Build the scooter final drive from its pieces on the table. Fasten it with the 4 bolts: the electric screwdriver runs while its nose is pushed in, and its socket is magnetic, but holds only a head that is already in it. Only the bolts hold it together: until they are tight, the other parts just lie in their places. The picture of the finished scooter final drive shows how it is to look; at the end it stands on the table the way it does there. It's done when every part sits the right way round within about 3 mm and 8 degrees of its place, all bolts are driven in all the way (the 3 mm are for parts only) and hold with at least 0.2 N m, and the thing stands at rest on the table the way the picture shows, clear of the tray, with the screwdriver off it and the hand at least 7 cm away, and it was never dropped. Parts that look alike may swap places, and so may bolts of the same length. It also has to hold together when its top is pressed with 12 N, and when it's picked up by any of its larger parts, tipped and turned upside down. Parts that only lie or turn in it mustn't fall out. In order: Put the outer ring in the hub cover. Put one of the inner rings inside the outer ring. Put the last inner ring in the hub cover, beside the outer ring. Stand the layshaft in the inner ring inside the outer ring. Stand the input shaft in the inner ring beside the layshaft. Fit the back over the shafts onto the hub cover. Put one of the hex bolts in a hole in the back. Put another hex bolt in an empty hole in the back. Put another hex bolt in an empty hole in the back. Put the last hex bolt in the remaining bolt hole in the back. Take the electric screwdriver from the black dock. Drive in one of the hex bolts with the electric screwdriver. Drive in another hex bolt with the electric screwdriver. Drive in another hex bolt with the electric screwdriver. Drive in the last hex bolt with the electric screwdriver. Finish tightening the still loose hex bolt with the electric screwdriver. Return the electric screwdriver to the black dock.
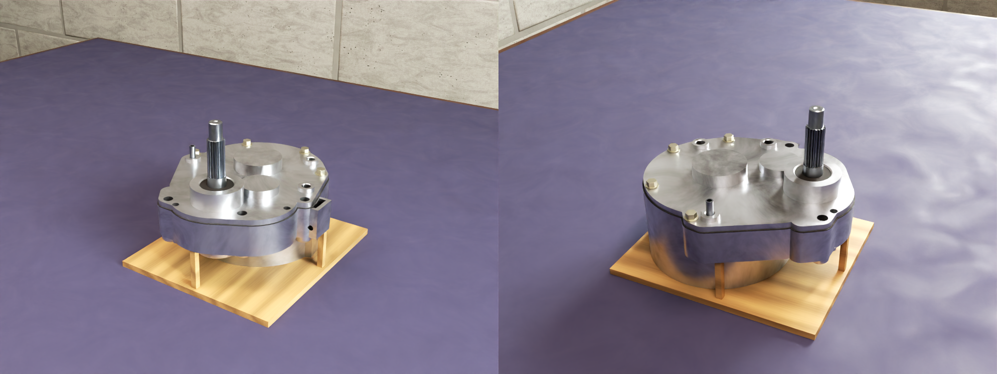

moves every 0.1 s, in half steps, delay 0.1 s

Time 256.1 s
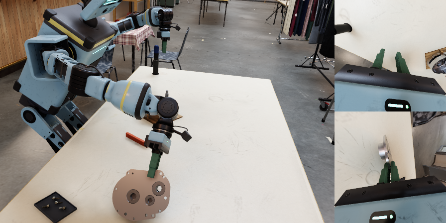C526 R495644428480577439476436427005e434591487 L502618692500600501515501401032e453583748

R498432500
R497424503
R498422509 L498500500
R498420519502500500500
R500414537507500496500
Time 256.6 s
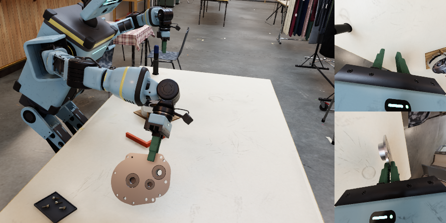C526 R495625430480577440476437426005e432583486 L502618692500600501515501401032e453583748

R500412555513498495500
R502414571517498494500
R501418578519500496500
R502420582519500496500e497456513
R506424587521500493500 Le496494501
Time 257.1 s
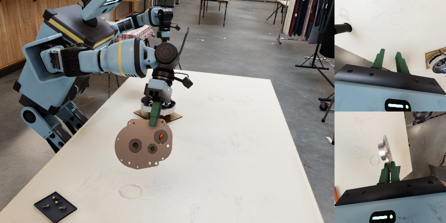C526 R495603448484588454473452417005e429572487 L501618692500600501515501401032e453583748

R506434595525500492500
R506450605527500492500
R504468614529500491500
R503482620529500491500e489490496 L499500496498498500532
R501490621531500491500 L497496476492494502500
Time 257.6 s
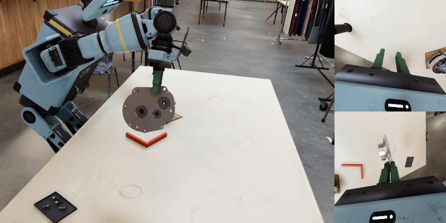C526 R496592473492597476470475408005e428567488 L502618692500600500515500401033e452582748

R500496623531498491500 L494490454486492503500
R501504619525494494500 L492486428479486505500
R502500616519490496500e503502503 L489480406471482507500
R500498617516484496500 L486478396467480510500
R499496619516482496500 L487474390466478512500
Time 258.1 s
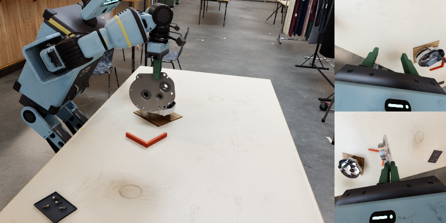C526 R496592505499600499474499403005e428567488 L499614674496598482527483405064e458579744

R499498621524488497500 L487472388466478514500
R500500623530496495500e512506507 L484472387467480516500e528490471
R500498625534500494500 L482470387467480516500
R500494623534500494500 L481468390467480518500
R500498623534500494500 L481468390465480518500
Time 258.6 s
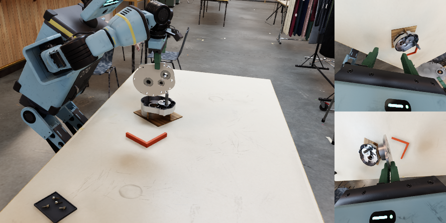C526 R496592538505597522481523404005e432569490 L495606643490587452549462421064e467577735

R501506619534500494500e513516505 L485472389466482520500e529494467
R500514617536500496500 L485472391470484519500
R500518617534500496500 L484478397471486517500
R499522613532500495500 L484494411478490513500
R501520600530500495500e518528506 L488512431486494509500
